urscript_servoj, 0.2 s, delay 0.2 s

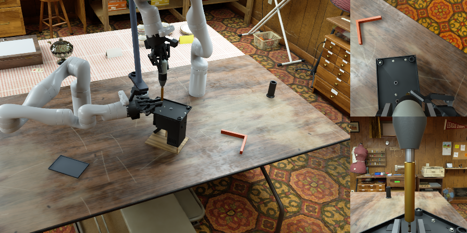R joints -54 98 -84 124 8 19 92, 404 -68 240, 1 100 0, 100 -1 0, 17. L joints 59 27 2 52 17 100 91, 406 -43 420, 25 18 -95, 58 -82 0, 36. Camera 1738 -632 1211, -73 36 -58, 41 91 5
servoj([-0.9359, 1.7050, -1.4677, 2.1675, 0.1327, 0.3290, 1.6049]) # right
rq_move(204) # right
servoj([1.0242, 0.4787, 0.0345, 0.9160, 0.3000, 1.7492, 1.5877]) # left
rq_move(147) # left

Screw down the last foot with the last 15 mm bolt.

servoj([-1.0422, 1.6454, -1.4796, 2.1483, 0.1220, 0.4536, 1.5777]) # right
rq_move(153) # right
servoj([1.0191, 0.4702, 0.0247, 0.9006, 0.3050, 1.7582, 1.6335]) # left
rq_move(254) # left
